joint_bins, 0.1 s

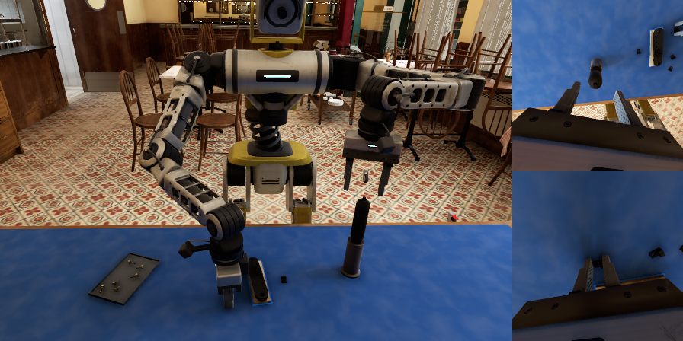R joints 48 19 -60 68 -131 87 122, 502 -130 13, 0 0 -100, -99 -13 0, 19. L joints 88 46 -84 112 91 -95 -135, 409 172 245, 0 0 -100, -34 -94 0, 62. Torso joints 440. Base. Camera 1024 -98 588, -90 4 -44, 4 100 2

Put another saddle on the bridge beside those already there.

129 129 128 131 129 130 129 37 128 128 128 128 128 128 128 144 128 128 128 128
